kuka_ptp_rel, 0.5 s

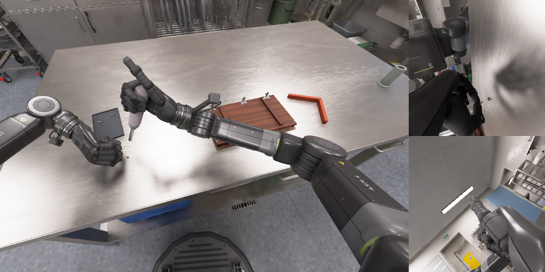R joints 67 17 -76 91 29 35 121, 418 158 261, -60 70 38, 80 46 40, 0, tips 66 95 80, 22 34 67, 5 30 60, -11 28 56, -27 36 70. L joints 65 59 -64 85 -44 92 15, 435 226 29, 21 -79 -57, 97 26 0, 0, tips 18 -38 106, 20 -51 108, 7 -44 67, -10 -42 60, -22 -40 55. Torso joints 179. Base. Camera 157 -3 490, 58 -5 -81, -6 -100 1

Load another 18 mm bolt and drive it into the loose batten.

R: PTP_REL {A1 -0.64, A2 -1.46, A3 -1.87, A4 0.77, A5 -2.42, A6 2.25, A7 -1.85}
L: GRIP(0.5)
